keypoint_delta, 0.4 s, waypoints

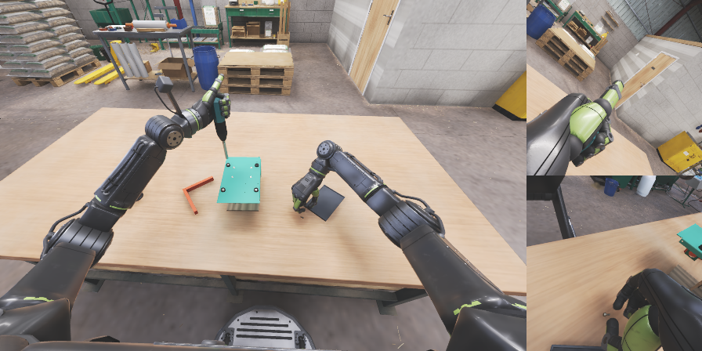R 155 573 360, 12 96 -24, -89 -1 -46, 5, tips 17 33 107, 18 61 107, 6 44 74, -10 40 66, -21 39 59. L -71 245 522, 96 7 27, 27 1 -96, 0, tips 65 -96 79, 23 -33 66, 5 -32 69, -11 -30 69, -29 -45 78. Base. Head 2 47. Camera 1368, 0 73 68, 100 0 0

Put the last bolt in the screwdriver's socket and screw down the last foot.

R472504498522494504538494498t500500500i500499500m500500500r500500500l500500500 L499499500500501500500501500t500500500i500497495m500495493r500497494l500500498 B500500500 E500500
